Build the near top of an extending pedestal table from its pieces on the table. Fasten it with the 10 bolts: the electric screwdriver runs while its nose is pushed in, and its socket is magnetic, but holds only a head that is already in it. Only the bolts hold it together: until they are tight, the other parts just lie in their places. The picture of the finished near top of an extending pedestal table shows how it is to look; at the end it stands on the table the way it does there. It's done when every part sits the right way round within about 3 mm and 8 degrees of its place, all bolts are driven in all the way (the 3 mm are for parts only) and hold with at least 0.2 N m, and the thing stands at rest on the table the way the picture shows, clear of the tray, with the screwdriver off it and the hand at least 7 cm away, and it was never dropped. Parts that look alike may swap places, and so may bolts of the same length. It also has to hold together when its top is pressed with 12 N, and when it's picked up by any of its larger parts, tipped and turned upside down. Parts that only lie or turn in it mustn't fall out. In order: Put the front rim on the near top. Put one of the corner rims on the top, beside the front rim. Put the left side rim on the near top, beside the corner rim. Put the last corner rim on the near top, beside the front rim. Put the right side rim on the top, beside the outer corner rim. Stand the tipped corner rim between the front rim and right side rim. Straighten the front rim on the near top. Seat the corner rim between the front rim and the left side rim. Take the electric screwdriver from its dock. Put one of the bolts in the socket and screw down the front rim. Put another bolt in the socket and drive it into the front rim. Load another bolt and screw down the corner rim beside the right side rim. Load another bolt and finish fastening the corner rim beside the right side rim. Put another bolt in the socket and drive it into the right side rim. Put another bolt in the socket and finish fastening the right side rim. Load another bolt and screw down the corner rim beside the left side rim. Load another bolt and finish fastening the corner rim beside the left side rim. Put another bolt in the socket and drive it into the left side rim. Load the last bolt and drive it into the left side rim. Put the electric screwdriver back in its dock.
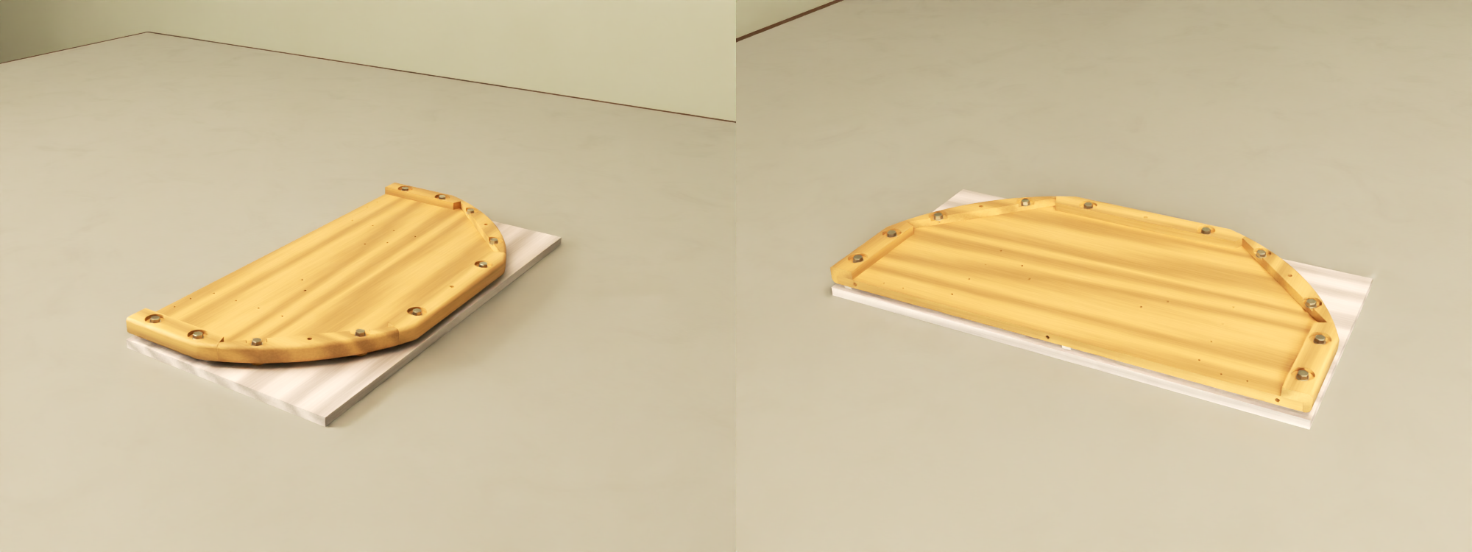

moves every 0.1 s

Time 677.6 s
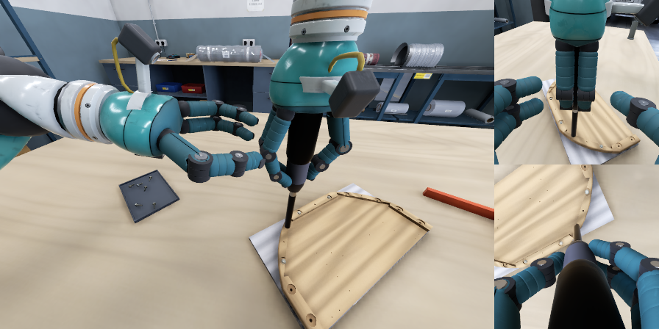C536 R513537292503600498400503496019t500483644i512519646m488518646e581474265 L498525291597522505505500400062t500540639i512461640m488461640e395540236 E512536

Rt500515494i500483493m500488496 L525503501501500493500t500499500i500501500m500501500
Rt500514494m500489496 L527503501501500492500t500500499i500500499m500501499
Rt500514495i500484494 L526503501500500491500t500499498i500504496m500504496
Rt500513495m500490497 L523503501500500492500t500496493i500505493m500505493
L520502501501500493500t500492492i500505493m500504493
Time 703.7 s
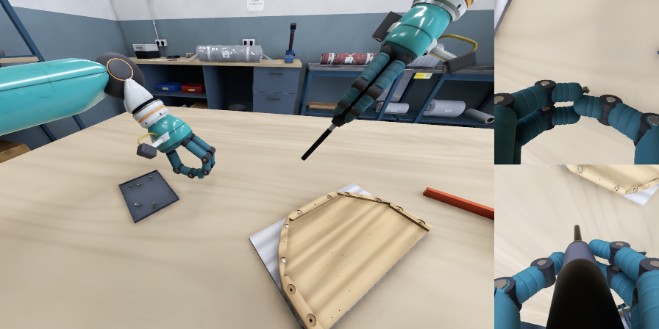C536 R543525323457590505448480417018t500483644i512519646m488517646e600479253 L472562321553584490416554510000t500506629i512497630m488496630e394516270 E512536

Rm500480493 L525499502476468493500t500497498
L526499502475469493500i500503498m500503499
L527499500473470494500t500496498
L526499500472471494500t500496497i500504498
Rm500480492 L526498501471472494500t500495497m500503498
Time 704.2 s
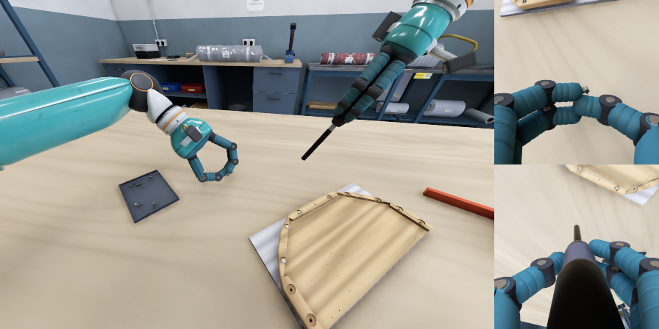C536 R543525323457590505448480417018t500483644i512519646m488517646e600479253 L487561322569571487438549438000t500506629i512497630m488497630e403523269 E512536

L526498501470474494500m500504498
L526498502469475494500t500494497
L525499502468476495500
L525498501467478495500t500495497
L526497501466479495500t500496498m500502499
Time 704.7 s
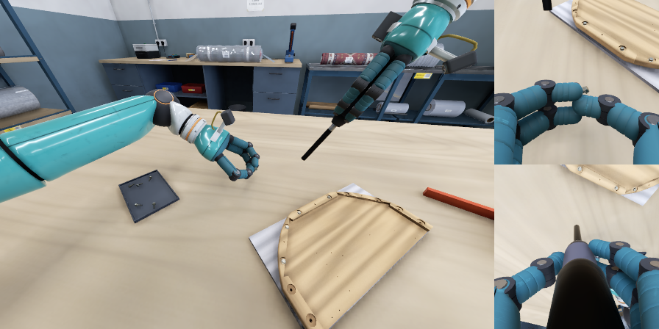C536 R543525323457590505448480417018t500483644i512519646m488517646e600479253 L500560322581556485477507403000t500505629i512497630m488498630e414528268 E512536

L526497501465480495500i500503498
L526497501464481495500
L527499501464483496500
L527502501465486496500
L526504499473490497500
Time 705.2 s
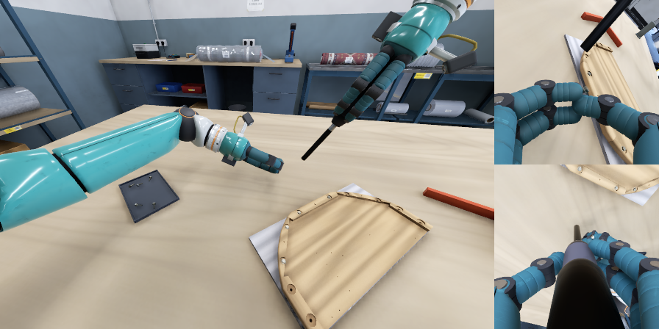C536 R543525323457590505448480417018t500483644i512519646m488517646e600479253 L517559323592536482509438422000t500505629i512497630m488497630e427530269 E512536

L524504497484494498500
L519504497493497499500
L512503499498499500500
L506501500
hold
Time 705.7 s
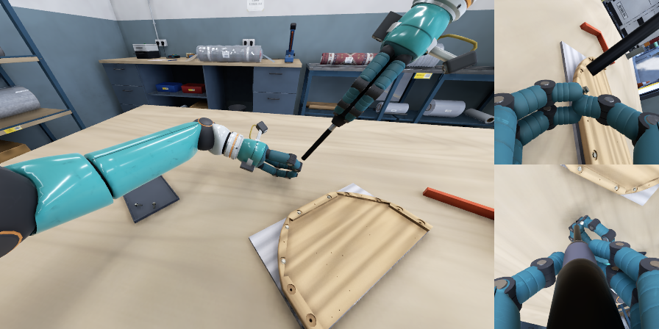C536 R543525323457590505448480417018t500483644i512519646m488517646e600479253 L526560322593532482512426434000t500505629i512496630m488497630e434530269 E512536

hold
hold
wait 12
R499499498
R498500495
R498501493
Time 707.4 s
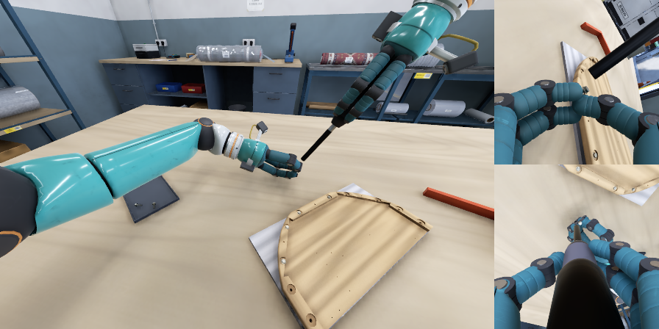C536 R542525322457590505448480417018t500483644i512519646m488517646e600479252 L526560322593532482512426433000t500505629i512496630m488497630e434530269 E512536

R499502493
R499502496
R499502499i500474488
R498502500
R498501500
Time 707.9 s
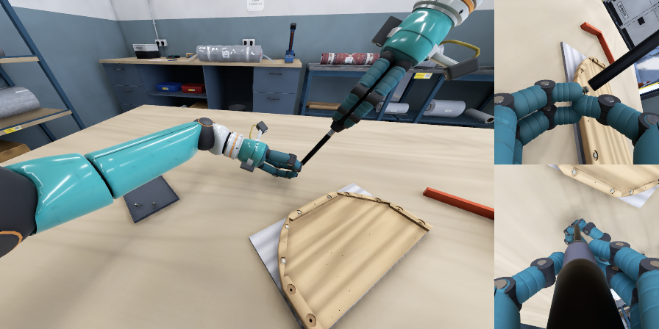C536 R541527320457590505448480417018t500483644i512519646m488517646e601480251 L526561322593532482512426433000t500505629i512496630m488497630e434530269 E512536

R499500500497504500500
R500499499494511501500
R501499500490520502500
R502500500486528503500
R501501500483533503500e502497499
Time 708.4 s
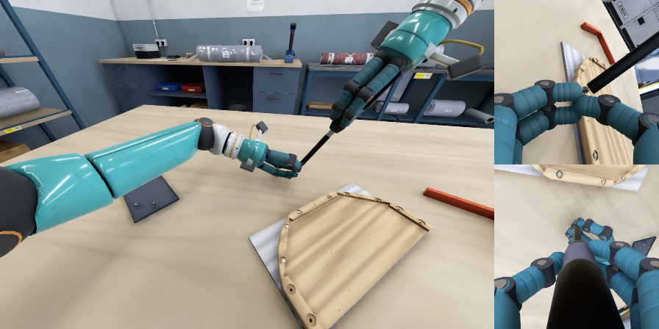C536 R541527320456589504428467439018t500483644i512519646m488517646e601480251 L526560322593532482512426433000t500505629i512496630m488497630e434530269 E512536

R500501500482536503500
R500500500482536503500
R500500499482536503500
R501500498484532503500
R501500498486527502500 Lt500497498
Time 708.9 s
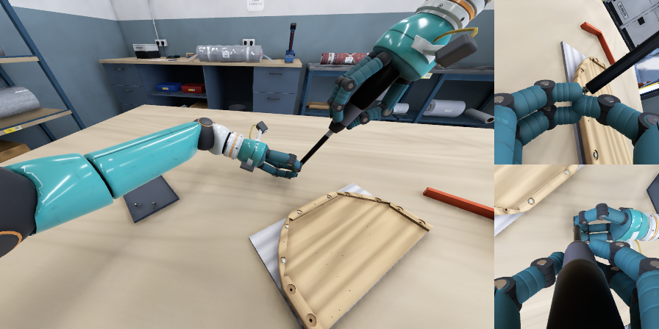C536 R541528320453588505412453509018t500483644i512519646m488517646e603479250 L526560322593532482512426433000t500505629i512496630m488497630e434530269 E512536

R500500500494510501500
R499500501505490499500e498497501
R499500501513475498500m500480491
R499499501517467497500
R499501500518464497500 L500500499
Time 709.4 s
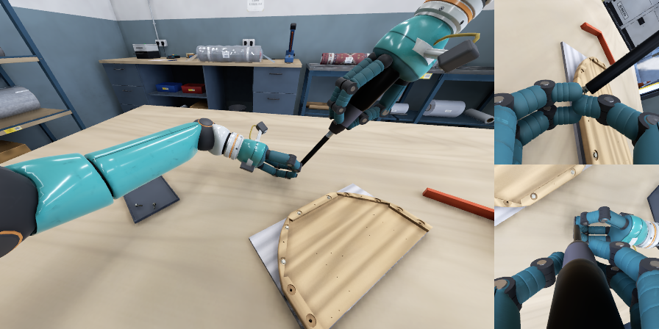C536 R541528320454589505412455485018t500482644i512519646m488517646e602480251 L526561322593532482513426434000t500505629i512496630m488497630e434530269 E512536

R499500501518463497500
R498500500518463496500
R498500500519464496500e500499501
R498500500516469497500
R499500500512476498500 Lt500494496i500506497m500505497
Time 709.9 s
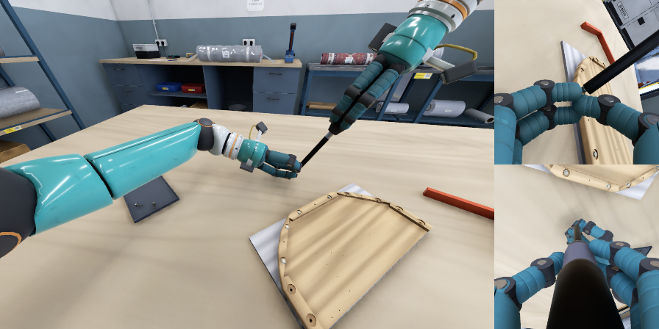C536 R541528320457590505439475425018t500483644i512519646m488517646e601480252 L526561321593532482513426434000t500505629i512496630m488497630e434530269 E512536

R499499500504492500500 Lt500497498i500505498m500503499
R499501500494512501500 Lt500498498i500504498m500502499
R499501500488525502500
R500501500485530503500
R500501500483533503500e502497499 Li500503499
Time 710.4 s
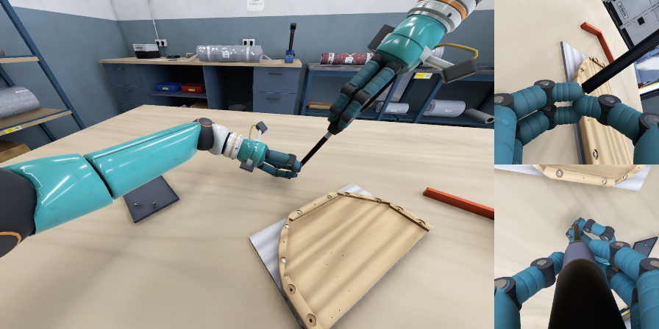C536 R541528321456590505428468439018t500482644i512519646m488517646e601481252 L526561322593532482512426434000t500505629i512496631m488497630e434530269 E512536

R500501500483534503500
R500501499485531503500
R501500499487527503500 Li500504498
R500500499491517502500 L501500500
R500500500496507501500 Li500503498
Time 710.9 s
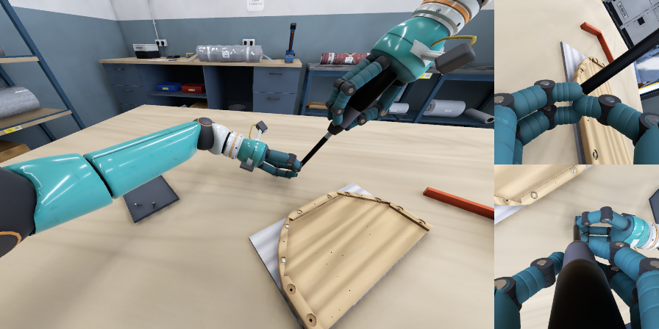C536 R541529320454589505411455491018t500482644i512519646m488517646e602480251 L526560322593532482512426433000t500505629i512496631m488497630e434530269 E512536

hold
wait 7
Lt500498499m500501499
Lt500501499i500499499m500498499
Lt500506500i500494500m500493500
Lt500509501i500491500m500490501
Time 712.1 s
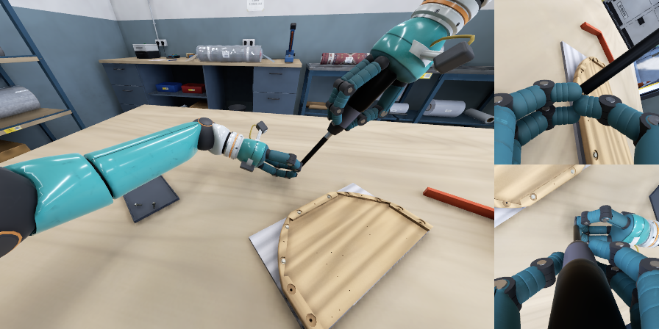C536 R541529320454589505411455494018t500482644i512519646m488517646e602480251 L526560322593532482512426433000t500506628i512495630m488495630e434530269 E512536

Lt500509501i500491501
Lt500507501
Lt500504501i500498500m500498500
Lt500501501
Lt500501500i500498500m500498500
hold
R500498500 Lm500498500
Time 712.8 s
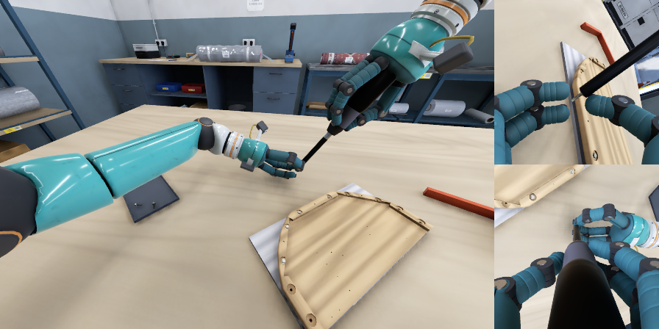C536 R541529320454589505411454494018t500483644i512519646m488517646e602480251 L526560322593532482512426433013t500516630i512486631m488486631e434530269 E512536

R501497500
R502495500
R503494499
R503493499
R503493499
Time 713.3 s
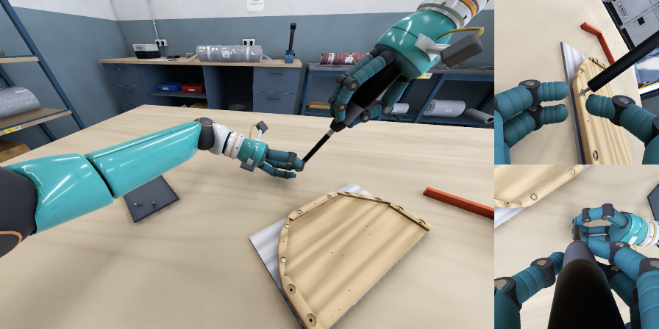C536 R542527320454589505411454494018t500483644i512519646m488517646e602479251 L526560322593532482512426433015t500516629i512485631m488485631e434530269 E512536

R502495499
hold
hold
hold
hold
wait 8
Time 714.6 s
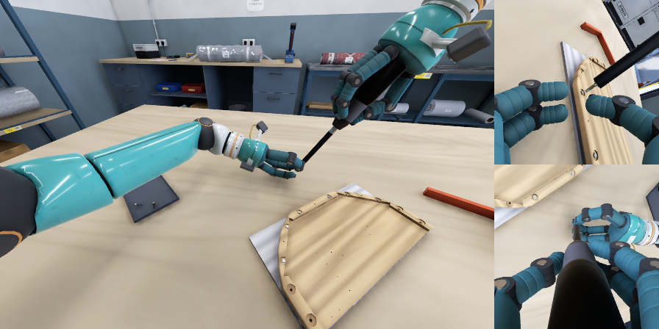C536 R542526320454589505411454494018t500483644i512519646m488517646e603479250 L526560322593532482512426433015t500516629i512485631m488485631e434530269 E512536

hold
hold
hold
hold
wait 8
R501498499 L498499500
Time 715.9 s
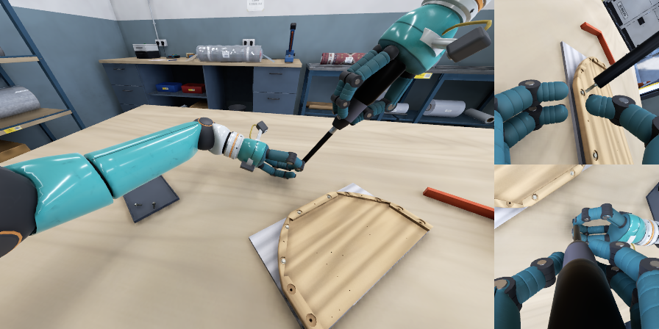C536 R542526320454589505411454494018t500483644i512519646m488517646e603479250 L526560322593532482512426433015t500516629i512485631m488485631e434530269 E512536

R503494498 L493497501
R502491495499500499500 L487494502
R495492484498502497500 L480485499504502499500
R487496471497503494500e509489492 L477475495509503497500
R483497461496504492500 L479465487514505496500
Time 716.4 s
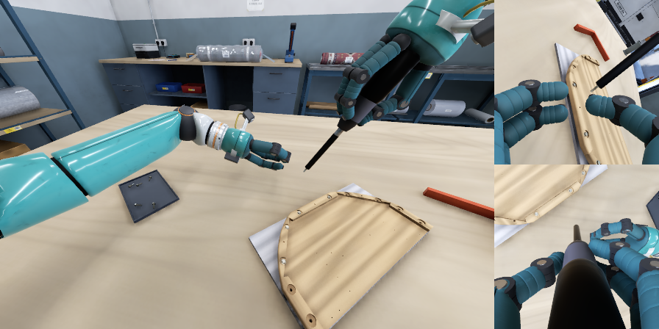C536 R539523310460592504408460498018t500483644i512519646m488517646e606475248 L517552321594531483509433426015t500517629i512485631m488485631e426531267 E512536

R480498457496505491500 L484458480519507495500t500501500i500498500m500498500
R480501455495505491500 L486459475521508494500
R481503454495505491500 L487463471520508494500t500504500i500496500m500495500
R480502453496506491500 L485470465518507494500t500505500i500495500m500495500
R478501453496506491500e493491508 L484477458516506495500
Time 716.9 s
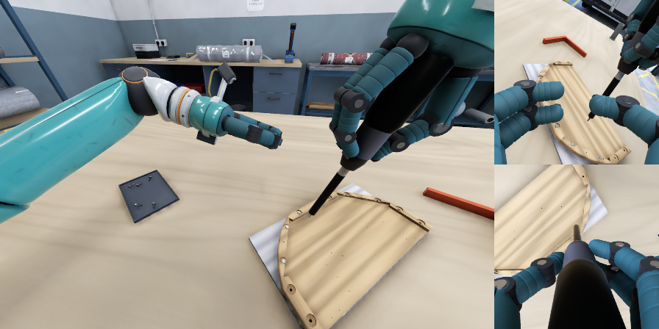C536 R528524285477597500403477511018t500483644i512519646m488517646e607471247 L508532304594528481492464407023t500520629i512481631m488480631e411534259 E512536

R477501453496505491500 L484484453514505495500t500508500i500492500m500492500
R479501455496505491500 L485489452512505495500t500503500i500497500m500497500
R481502458497505491500 L485489450512505496500t500510501i500490500m500490500
R484503463497505492500 L485488450512505496500t500503500i500498500m500498500
R489510475498504495500 L485488452512505496500t500509502i500490503m500490503
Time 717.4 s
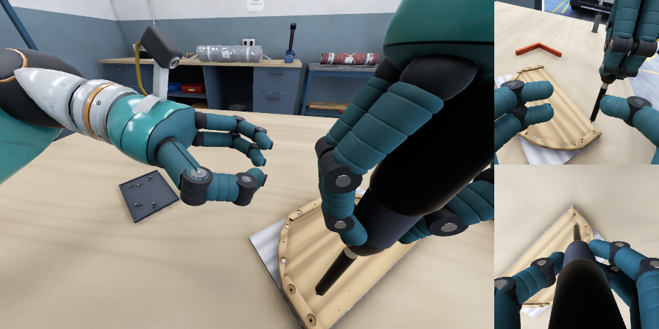C536 R518526263492600496402493521018t500483644i512519646m488517646e598469256 L499525277595526480483489402040t500529630i512472631m488472631e398539241 E512536

R494516487 L488490456511504497500t500501500i500498499m500498499
R497514495499501500500 L499495468507503498500t500506504i500491507m500491507
R499509498499500500500 L508500481504502498500t500508508i500492507m500492507
R500504500 L511502491e509506495
L509503496m500497503
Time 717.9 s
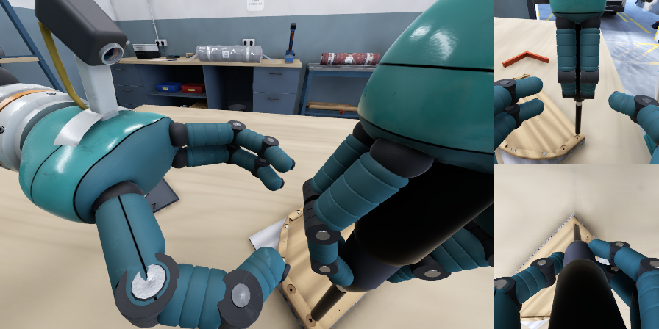C536 R517532260493600495403495522018t500483644i512519646m488517646e595473257 L501524264595525480479500402061t500539638i512461639m488461639e395541231 E512536

L505502498500501500500
Lt500501501
L500500500
hold
Lt500500499
hold
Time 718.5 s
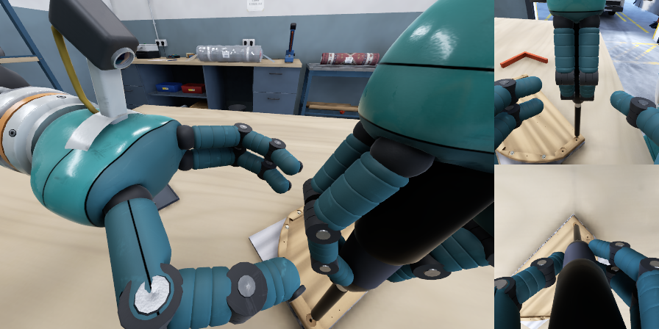C536 R517532260493600495403495522018t500483644i512519646m488517646e595473257 L501524264595525479478500402062t500540639i512461640m488461640e396541231 E512536

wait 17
Ri500474489
hold
hold
Rm500479491
hold
hold
hold
hold
hold
hold
hold
hold
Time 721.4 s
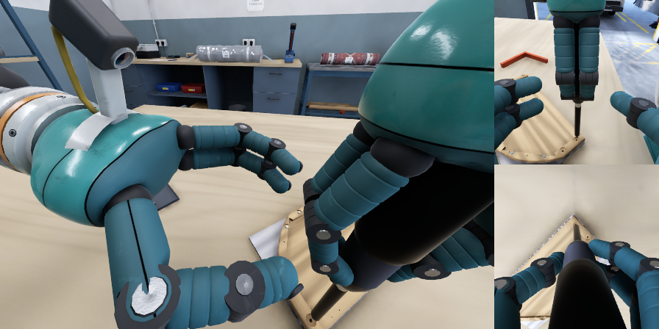C536 R517532260493600495403495522018t500483644i512519646m488517646e595473257 L501524264595525479478500402062t500540639i512461640m488461640e396541231 E512536

hold
hold
hold
hold
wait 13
R500500500
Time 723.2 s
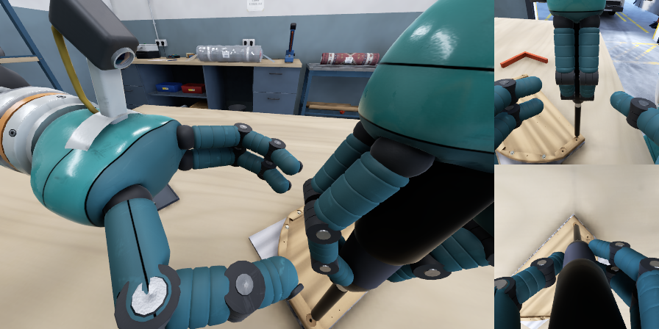C536 R517532260493600495403495522018t500483644i512519646m488517646e595473257 L501524264595525479478500402062t500540639i512461640m488461640e396541231 E512536

R501501500
R501502500
R501502500
R501503500
R500504500
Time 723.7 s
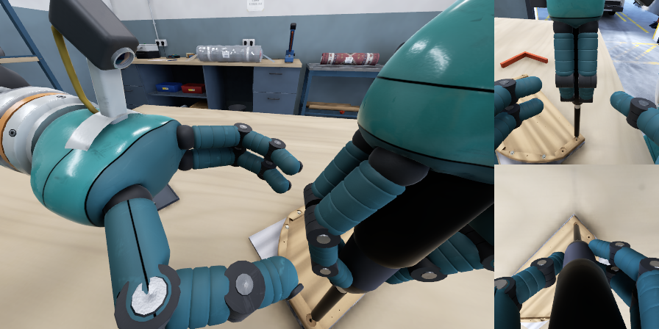C536 R517533260493600495403495522018t500483644i512519646m488517646e596474257 L501524264595525479478500402062t500540639i512461640m488461640e396541231 E512536

R500502500
hold
hold
hold
hold
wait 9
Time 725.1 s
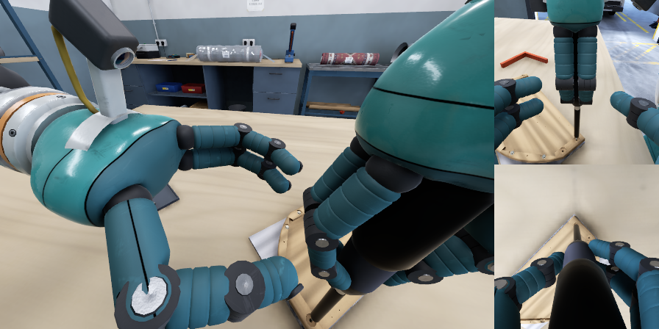C536 R517534260493600495403495522018t500483644i512519646m488517646e596474257 L501524264595525479478500402062t500540639i512461640m488461640e396541231 E512536

hold
hold
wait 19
R500500500
R499501500
R499501499
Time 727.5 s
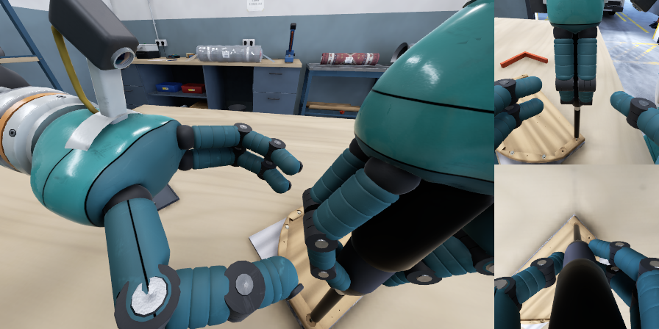C536 R517534260493600495403495522018t500483644i512519646m488517646e596475257 L501524264595525479478500402062t500540639i512461640m488461640e396541231 E512536

R500501499
R500501500
R500501500
hold
R500501500
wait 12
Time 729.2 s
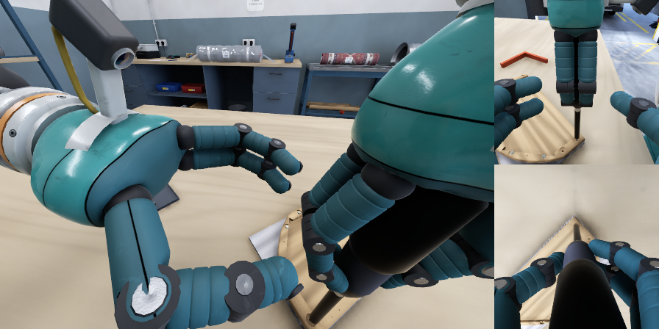C536 R517535260493600495403495522018t500483644i512519646m488517646e596475257 L501524264595525479478500402062t500540639i512461640m488461640e396541231 E512536

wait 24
R500500500
R500498499
R500497499
R500497500
R500498501
hold
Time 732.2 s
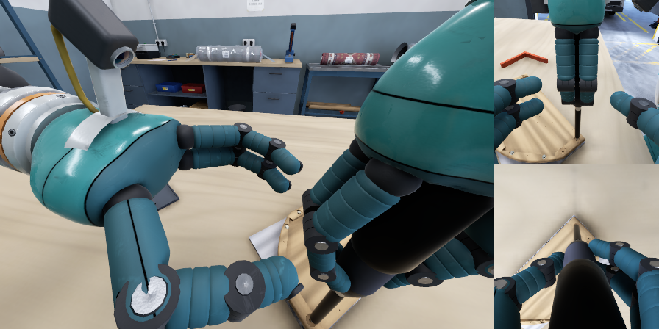C536 R517534260493600495403495522018t500483644i512519646m488517646e596474257 L501524264595525479478500402062t500540639i512461640m488461640e396541231 E512536

hold
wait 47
R499500500
hold
R500501500
hold
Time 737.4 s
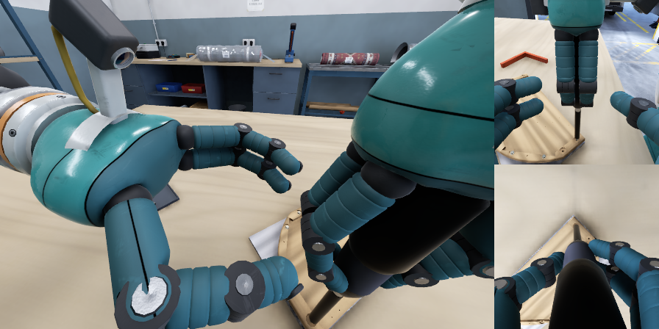C536 R517535260493600495403495522018t500483644i512519646m488517646e595475257 L501524264595525479478500402062t500540639i512461640m488461640e396541231 E512536

R500500499
R500500499
R500500500
hold
hold
R500500500
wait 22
Rm500479490
hold
hold
hold
hold
hold
hold
hold
hold
hold
R500499500
R500498500
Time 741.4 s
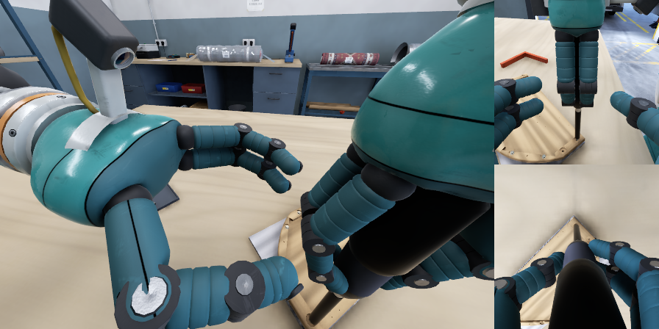C536 R517535260493600495403495522018t500483644i512519646m488517646e595475257 L501524264595525479478500402062t500540639i512461640m488461640e396541231 E512536

R500498501
R500498501
hold
hold
hold
hold
hold
hold
hold
hold
hold
hold
hold
hold
hold
hold
hold
hold
hold
Rm500479491
hold
hold
hold
hold
Ri500474488
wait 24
R499500501
R499501500
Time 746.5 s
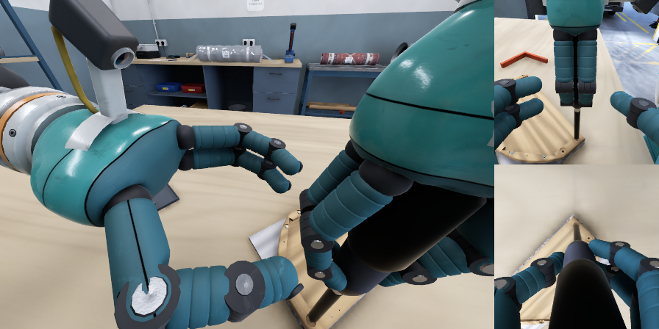C536 R517535260493600495403495522018t500483644i512519646m488517646e595475257 L501524264595525479478500402062t500540639i512461640m488461640e396541231 E512536

hold
R500500500
R500500500
R501501500
hold
hold
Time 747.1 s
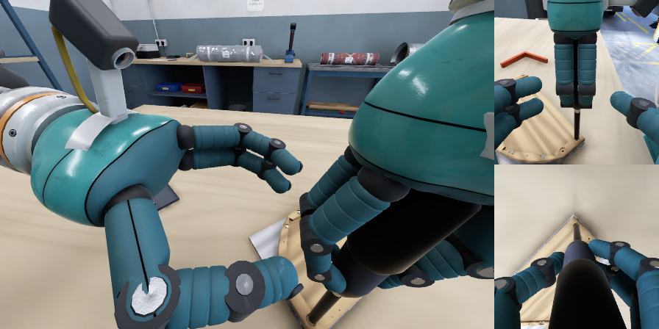C536 R517536260493600495403495522018t500483644i512519646m488517646e595475257 L501524264595525479478500402062t500540639i512461640m488461640e396541231 E512536

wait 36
R500500500
R500501500
R500501500
R501501500
hold
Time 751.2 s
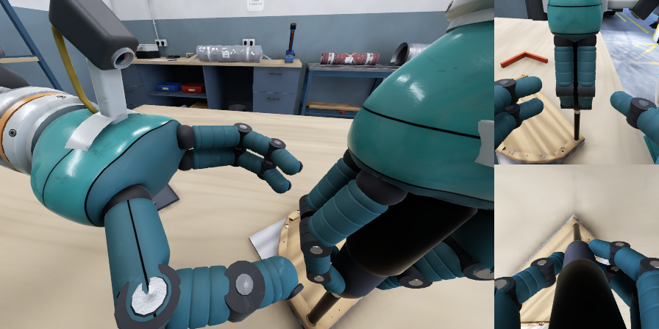C536 R517536260493600495403495522018t500483644i512519646m488517646e596476257 L501524264595525479478500402062t500540639i512461640m488461640e396541231 E512536

R500500500
R500500501
hold
R500500500
hold
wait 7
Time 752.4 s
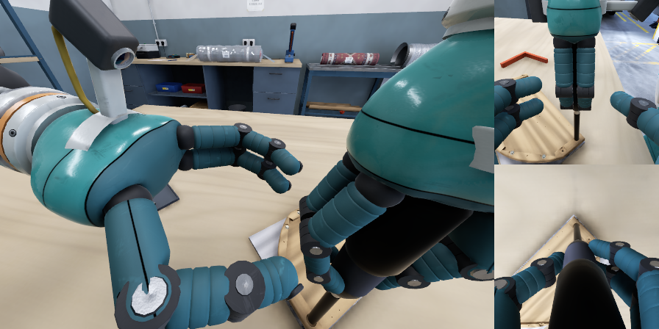C536 R517537261493600495403494522018t500483644i512519646m488517646e596476257 L501524264595525479478500402062t500540639i512461640m488461640e396541231 E512536

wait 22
R500500500t500528485i500475489
Rt500524488i500478491m500483493 L503501500500500499500
R500501499t500521491i500481493m500485495 L507502499499500497500t500499500
Rt500518492i500483493m500487495 L514503497499500494500
Rt500517493i500484494m500489496 L521503496499500492500t500499499i500501499m500501499
Rt500516494i500485495 L525503495498500491500
